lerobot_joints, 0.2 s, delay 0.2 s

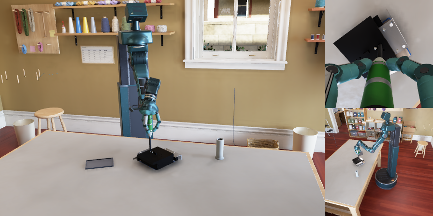R joints 1 35 106 -24 -104 -157, 556 -53 948, 2 -1 -100, -79 61 -3, 24, tips 0 -20 152, 18 11 152, -17 10 152. Torso joints 619. Base. Camera 2024 -388 1548, -92 25 -30, 28 96 -3
{"j1.pos": 1.0, "j2.pos": 34.9, "j3.pos": 106.3, "j4.pos": -23.8, "j5.pos": -104.4, "j6.pos": -157.1, "grip.pos": 16, "thumb_x.pos": 0.0, "thumb_y.pos": -20.0, "thumb_z.pos": 152.5, "index_x.pos": 18.2, "index_y.pos": 10.5, "index_z.pos": 152.1, "middle_x.pos": -17.3, "middle_y.pos": 10.0, "middle_z.pos": 151.8, "t1.pos": 619.5, "forward.pos": 0.0, "left.pos": 0.0, "turn_left.pos": 0.0}

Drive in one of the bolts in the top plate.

{"j1.pos": 1.0, "j2.pos": 34.1, "j3.pos": 105.7, "j4.pos": -23.5, "j5.pos": -103.3, "j6.pos": -156.4, "grip.pos": 6, "thumb_x.pos": 1.0, "thumb_y.pos": 7.9, "thumb_z.pos": 136.6, "index_x.pos": -11.8, "index_y.pos": -12.5, "index_z.pos": 129.1, "middle_x.pos": 10.8, "middle_y.pos": -8.1, "middle_z.pos": 131.8, "t1.pos": 619.1, "forward.pos": 0.0, "left.pos": 0.0, "turn_left.pos": 0.0}
